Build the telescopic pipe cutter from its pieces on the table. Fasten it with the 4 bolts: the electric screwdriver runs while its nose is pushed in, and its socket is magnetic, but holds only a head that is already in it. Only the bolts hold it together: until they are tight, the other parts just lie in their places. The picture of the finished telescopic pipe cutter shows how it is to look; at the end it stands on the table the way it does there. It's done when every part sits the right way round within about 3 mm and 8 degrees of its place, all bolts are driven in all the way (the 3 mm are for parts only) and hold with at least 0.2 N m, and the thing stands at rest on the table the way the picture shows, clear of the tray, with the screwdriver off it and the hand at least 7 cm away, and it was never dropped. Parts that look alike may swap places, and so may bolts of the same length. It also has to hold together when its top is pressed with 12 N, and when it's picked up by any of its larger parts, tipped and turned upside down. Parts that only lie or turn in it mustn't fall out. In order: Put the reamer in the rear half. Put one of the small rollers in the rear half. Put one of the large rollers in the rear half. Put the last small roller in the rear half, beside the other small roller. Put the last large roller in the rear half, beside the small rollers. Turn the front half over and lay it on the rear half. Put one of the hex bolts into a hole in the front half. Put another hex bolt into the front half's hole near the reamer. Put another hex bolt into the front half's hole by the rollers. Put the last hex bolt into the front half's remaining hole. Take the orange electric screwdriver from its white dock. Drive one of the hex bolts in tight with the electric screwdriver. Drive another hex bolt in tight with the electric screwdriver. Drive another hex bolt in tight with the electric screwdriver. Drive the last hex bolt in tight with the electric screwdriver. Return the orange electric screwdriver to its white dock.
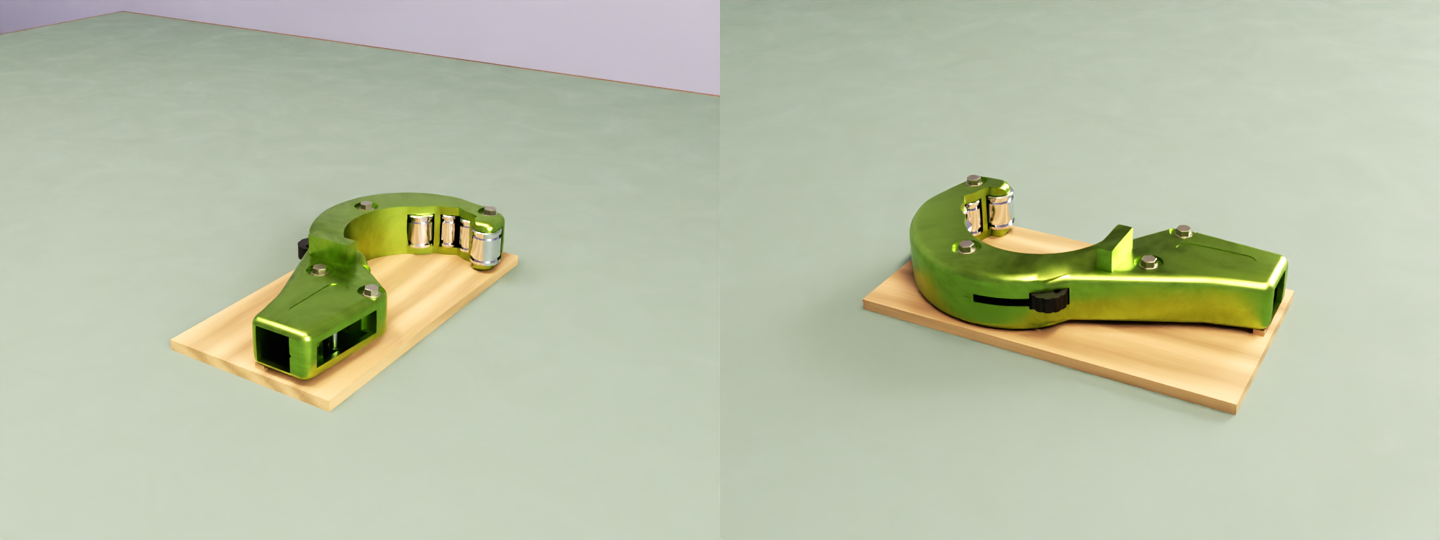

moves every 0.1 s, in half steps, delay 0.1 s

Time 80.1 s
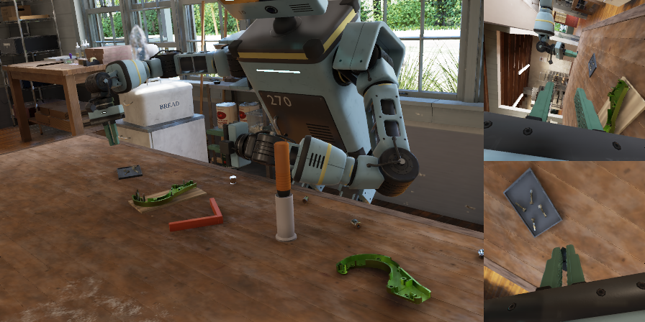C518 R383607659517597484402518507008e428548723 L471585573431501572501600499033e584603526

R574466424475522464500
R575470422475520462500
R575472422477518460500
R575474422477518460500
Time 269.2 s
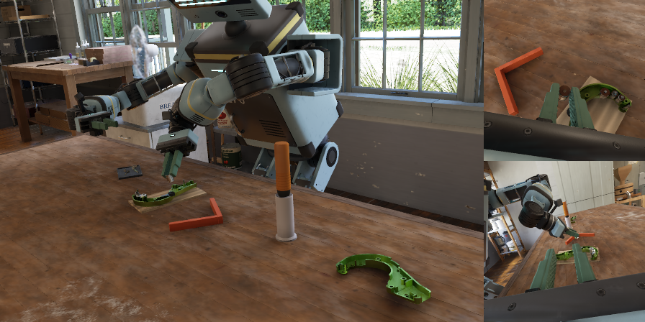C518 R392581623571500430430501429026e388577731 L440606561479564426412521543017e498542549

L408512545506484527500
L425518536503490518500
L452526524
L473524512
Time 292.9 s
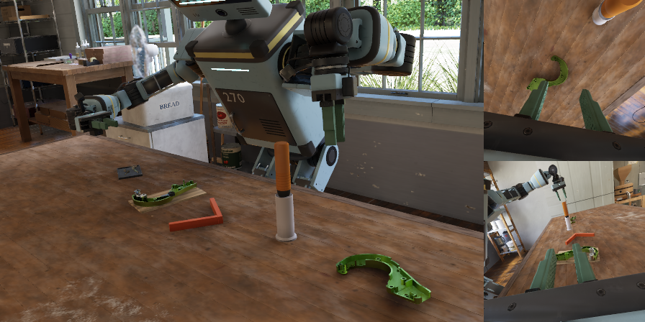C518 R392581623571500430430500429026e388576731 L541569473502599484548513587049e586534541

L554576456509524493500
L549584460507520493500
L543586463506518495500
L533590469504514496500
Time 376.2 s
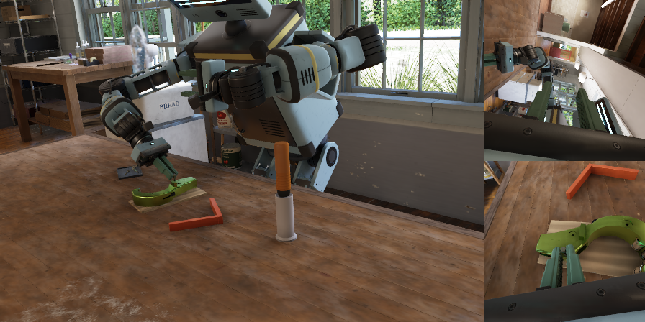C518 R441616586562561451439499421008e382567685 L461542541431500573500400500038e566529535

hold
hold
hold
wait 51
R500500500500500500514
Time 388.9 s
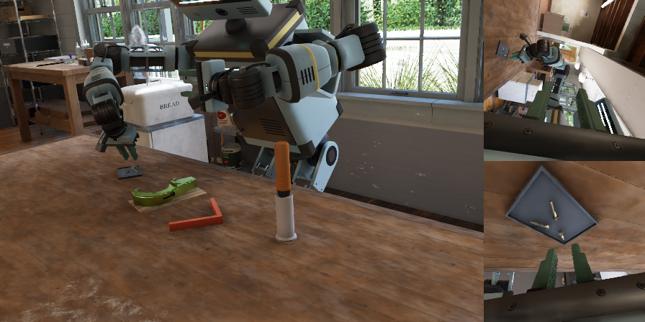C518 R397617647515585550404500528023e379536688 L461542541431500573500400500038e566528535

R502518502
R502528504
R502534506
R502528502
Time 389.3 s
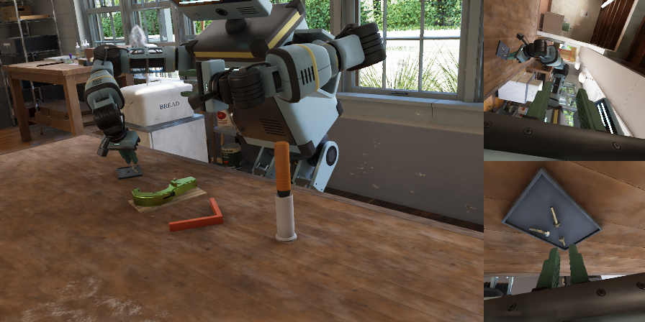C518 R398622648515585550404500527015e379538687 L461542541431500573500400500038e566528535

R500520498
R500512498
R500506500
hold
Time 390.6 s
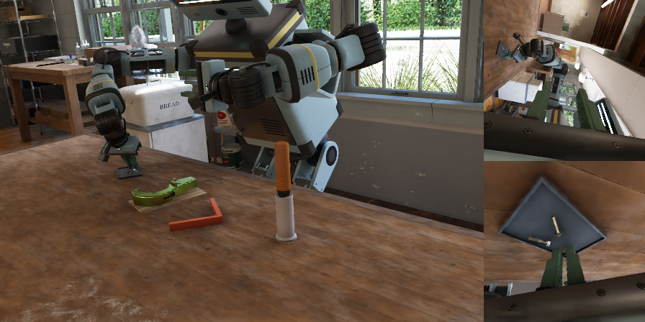C518 R398625648515585550404500527008e379540686 L460542541431500573500400500038e566528535

R500464502
R500470502e502478504
R500480500 Le502506500
Re500494498
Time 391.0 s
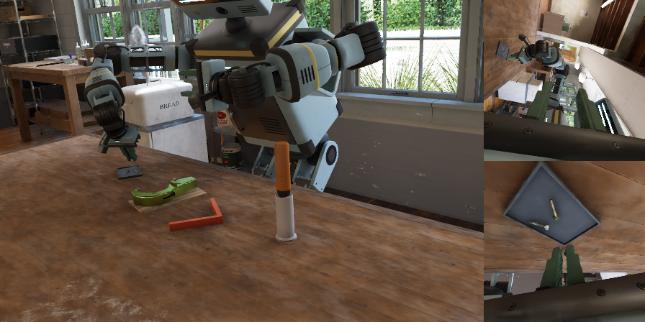C518 R398617648515585550404500528008e379536688 L461541541432500573500400500038e566527535

hold
hold
hold
hold
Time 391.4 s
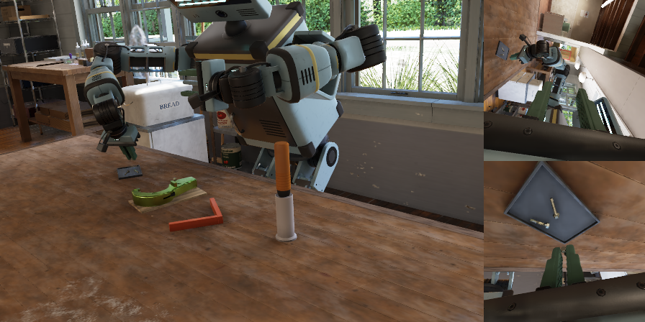C518 R398617648515585550404500528008e379535688 L461542541431500573500400500038e566529535

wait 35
R500498498
R503492490
R508484479496498500500
R516476457490496495500
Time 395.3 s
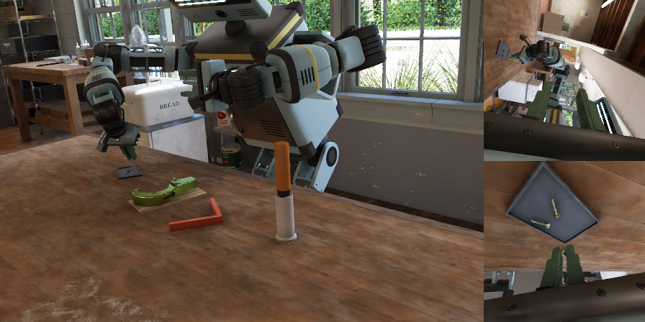C518 R398617647515585550404500528008e379535688 L460542541431500573500400500038e566529535

R521470438481492490500
R526470422465486485500
R529472412453482482500
R532478406447478482500e498504506
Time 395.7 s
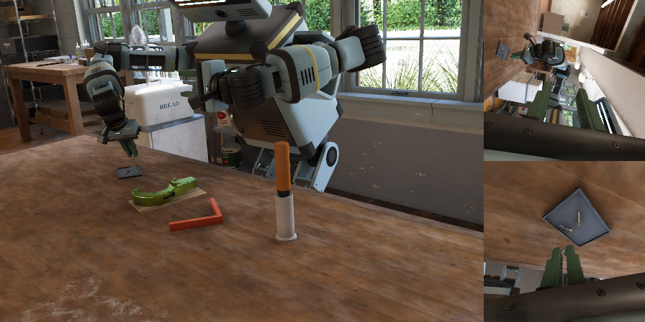C518 R403611634518591537403511520008e380534685 L461542541431500573500400500038e566529535

R536484403445476481500
R536486401445478485500
R534488400443478487500
R536490403441478489500e498524498
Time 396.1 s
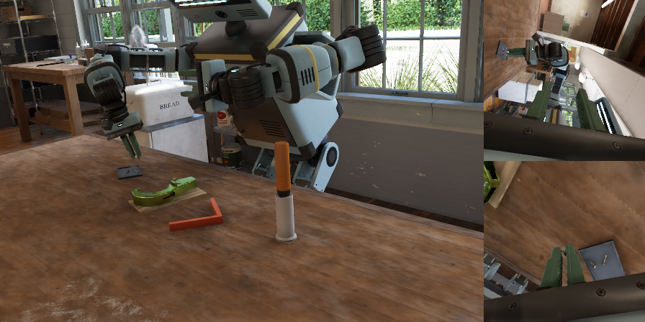C518 R410607613527596503404527496008e380536685 L461542541431500573500400500038e566529535

R536494405441478491500
R534494406442480495500
R532496406442480497500
R534500406440482501500
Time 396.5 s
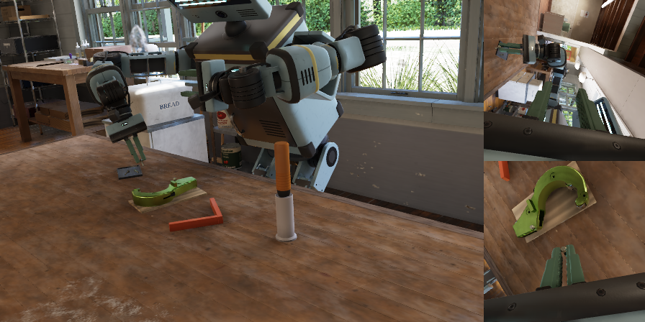C518 R418605591535588468409525468008e380543683 L461542541431500573500400500038e566529535

R534506408442484501500
R538512407448486502500
R538520409460490503500e524548452
R528526432476496504500
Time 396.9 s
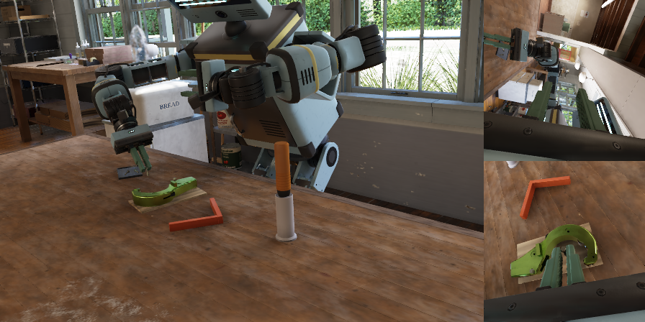C518 R426605571541569440414507449008e382555677 L460542541431500573500400500038e566529535

R515530459490500501500
R505528484
R500518496
hold
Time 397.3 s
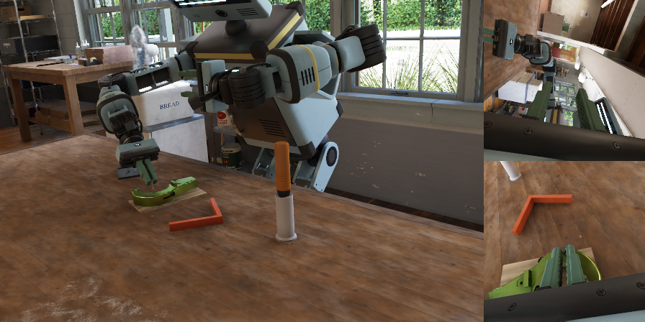C518 R430611560542562433415500447008e386561670 L461542541431500573500400500038e566529535

R502504500
hold
hold
hold
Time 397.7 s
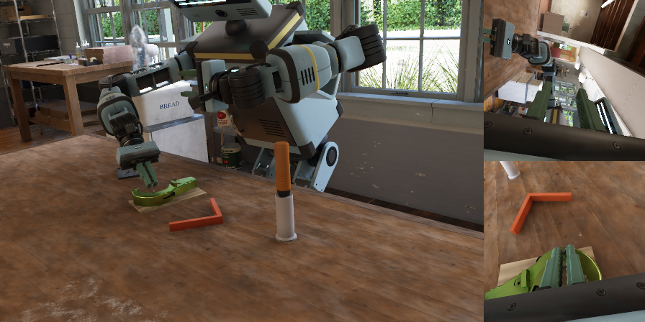C518 R430612560541562433415500447008e386561670 L461542541431500573500400500038e566529535

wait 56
R500502500500500502500
R500506500498500502500
R502506500
R502508500
R502506500
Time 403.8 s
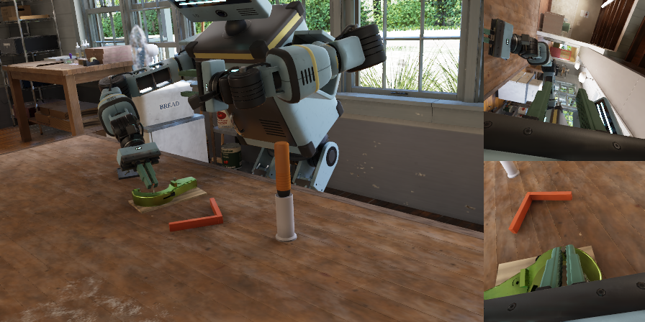C518 R430613560541562433415499447008e386562670 L461542541431500573500400500038e566529535

R502506500
R500506500
R498508500
R498510500
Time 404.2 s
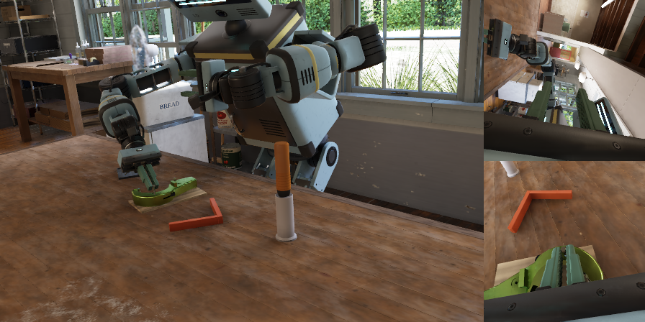C518 R431614560541561433415499447008e387563670 L461542541431500573500400500038e566529535

R500508500
R500506500
hold
hold
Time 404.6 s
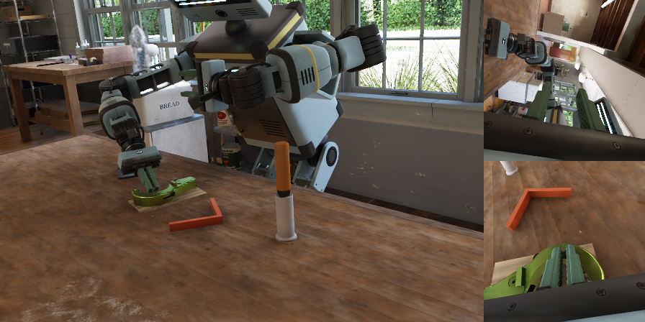C518 R430616560541562433415499447008e387564670 L461542541431500573500400500038e566529535

hold
hold
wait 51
R500500500500500500514
R500500500500500500505
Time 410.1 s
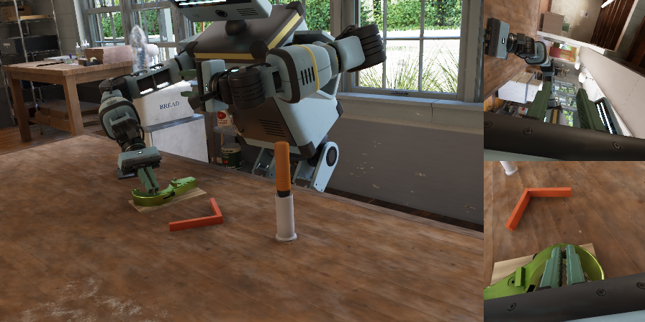C518 R430616560541562433415499447008e387564670 L461542541431500573500400500038e566529535

hold
hold
R500498500
R500492502
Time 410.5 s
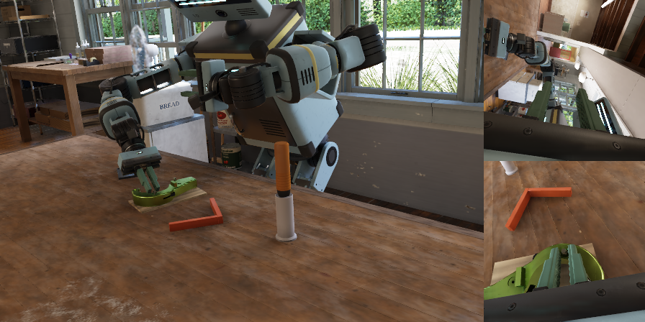C518 R430616560541562433415499447013e387564670 L461542541431500573500400500038e566529535

R500480502
R500464504
R492452521497494508500
R478448550494486524500
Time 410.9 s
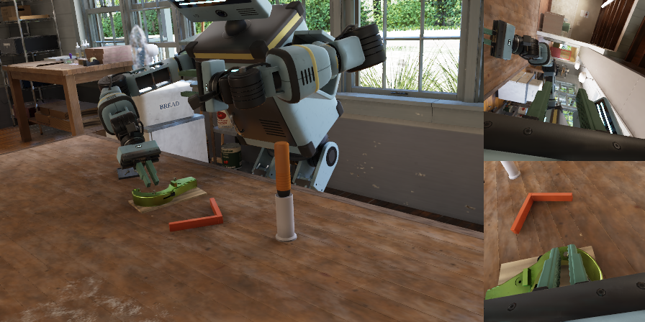C518 R430610561541562433415498447013e386561671 L461542541431500573500400500038e566529535

R468458568491478537500
R473472564488472545500e478454552
R477484558488468547500
R475490554490466549500
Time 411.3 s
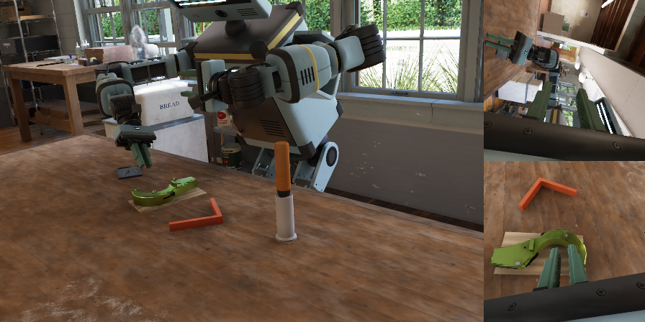C518 R424602575534567434431470434013e380551682 L460542541432500573500400500038e566529535

R474494554492466550500
R474496554494466548500
R474498554494464548510e495468542
R473498556494462548500
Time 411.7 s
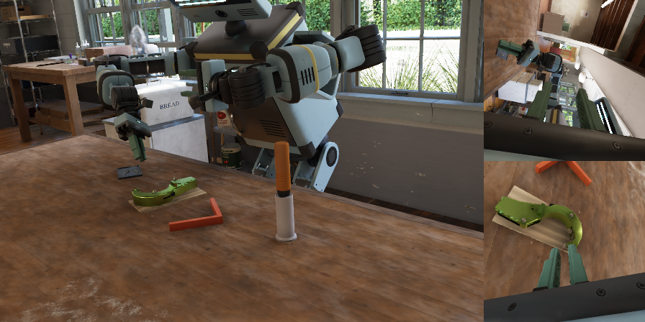C518 R418601587524574437466446423013e378545692 L461542541431500573500400500038e566529535

R475498560496462548500
R475502562498462548500
R475502558500462548500
R475504558502462546500
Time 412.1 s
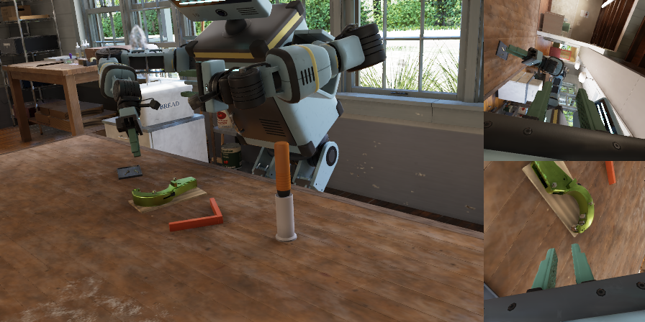C518 R413600600514579440511439421023e377540702 L461542541431500573500400500038e566528535

R475504558502462544500e504480546
R475506558502460544500 Le500502500
R475510554504460545500e505488543
R477518558508460545500
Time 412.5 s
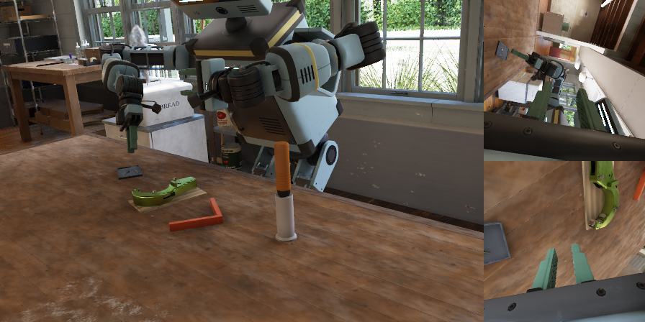C518 R407602613503583444553451431023e378537713 L460543541432500573500400500038e566527535

R476510552506458545500
R475518554509458543500
R474520554511460541500
R471532562513460541500
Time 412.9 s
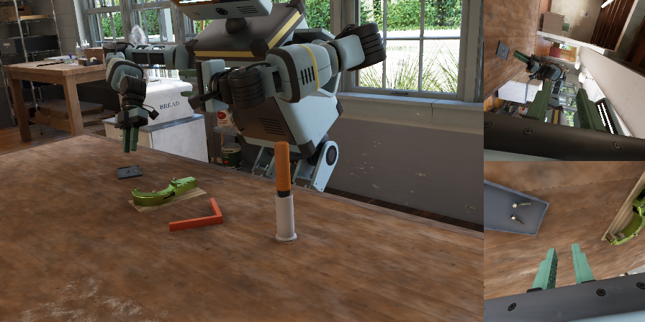C518 R402605625492585448585478451023e380536723 L460542541431500573500400500038e566528535

R471544560509466535500
R476552548506480521500e512534545
R483546531503490508500
R491530513
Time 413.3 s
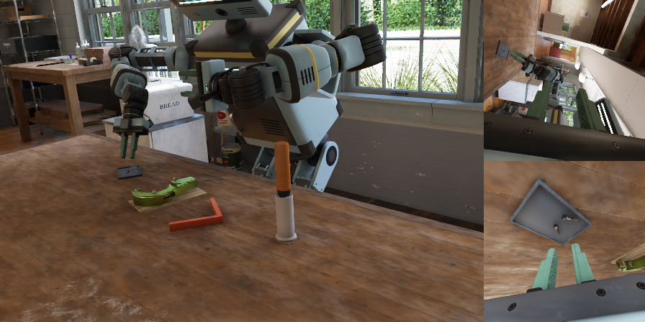C518 R396615637485586451595500470023e382541733 L460542541431500573500400500038e566528535

R496512502
hold
hold
hold
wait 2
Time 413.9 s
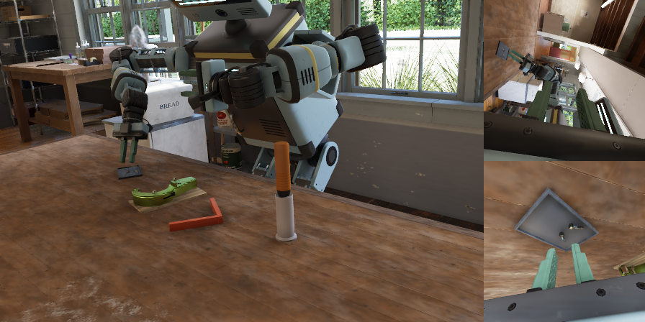C518 R395618638485586451596500471023e383543735 L460542541431500573500400500038e566529535

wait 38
R500500500500500500492
R500504498
R500510498
R498520496
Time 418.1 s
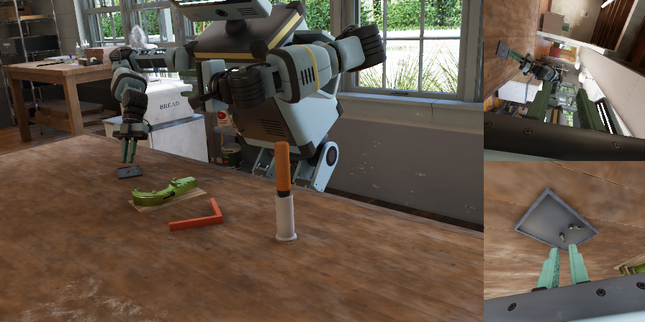C518 R395618638485586451596500471015e383543734 L461542541431500573500400500038e566529535

R498532496
R498532496
R498524498
R500514498
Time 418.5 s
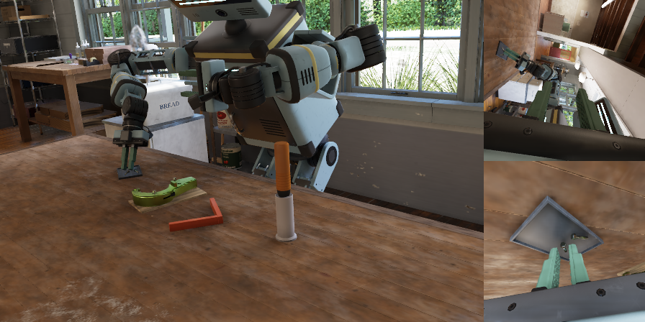C518 R395624637485586451596500471015e382545732 L460542541431500573500400500038e566529535

R502510500
hold
R500504502
R500504502502500500485
hold
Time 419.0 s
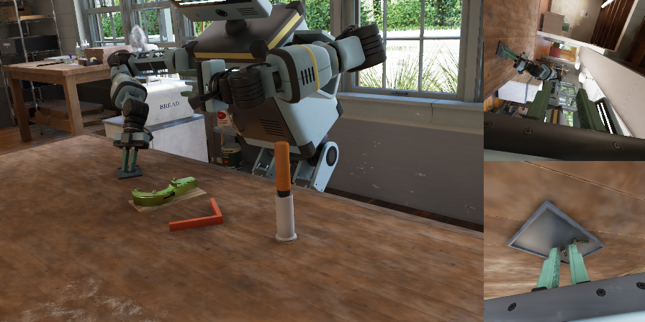C518 R395626637485586451596500471015e381546731 L461542541431500573500400500038e566529535

hold
R498504502500500500500
hold
R500498502
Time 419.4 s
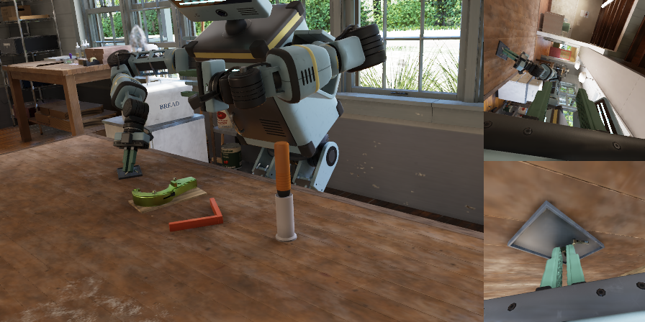C518 R395626637485586451596500471008e381546731 L461542541431500573500400500038e566529535

R500492500
R502478498
R502462500
R502462502
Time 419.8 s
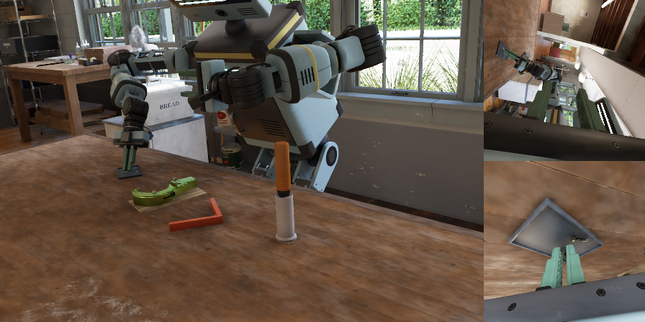C518 R395624637485586451596500471008e382545732 L460542541431500573500400500038e566529535

R500474502
R500486502
hold
hold
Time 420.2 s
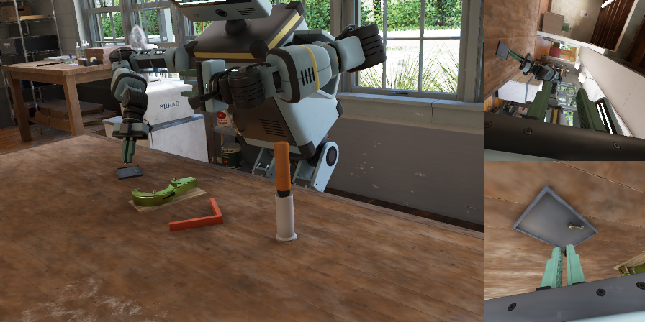C518 R395618637485586451596500471008e383543734 L460542541431500573500400500038e566529535

hold
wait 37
R502494496
R505484488500500498500
R508474475501506490500
